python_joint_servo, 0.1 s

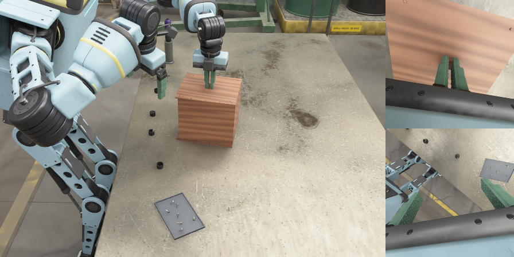R joints 90 71 -46 125 -68 105 7, 343 -304 361, -5 24 -97, 77 -61 -19, 110. L joints 106 2 -95 69 -90 85 -35, 522 -32 197, 0 1 -100, 98 -20 0, 7. Torso joints 469. Base. Camera 491 -1191 881, -2 80 -60, 100 2 0
right.servo_j([1.566, 1.244, -0.801, 2.186, -1.192, 1.834, 0.131])
right.gripper.move(0.110)
left.servo_j([1.858, 0.038, -1.665, 1.199, -1.566, 1.476, -0.609])
left.gripper.move(0.007)
torso.move(0.469)
base.move(0.000, 0.000, 0.000)

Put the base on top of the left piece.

right.servo_j([1.632, 1.174, -0.879, 2.189, -1.222, 1.847, 0.352])
left.servo_j([1.849, 0.038, -1.669, 1.195, -1.567, 1.472, -0.612])
left.gripper.move(0.000)
torso.move(0.471)
